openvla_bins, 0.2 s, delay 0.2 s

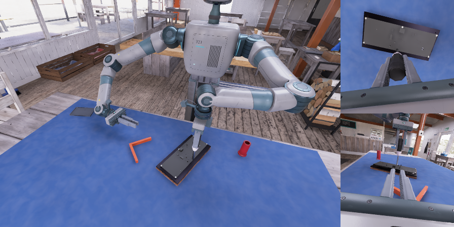R -202 63 928, 89 31 -33, -45 53 -72, 14. L 124 138 766, -4 79 61, 34 -56 76, 32. Base. Camera 726, 4 -79 -61

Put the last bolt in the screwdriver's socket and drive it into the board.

128 128 128 128 128 128 27 127 128 127 129 128 128 44 128 128 128
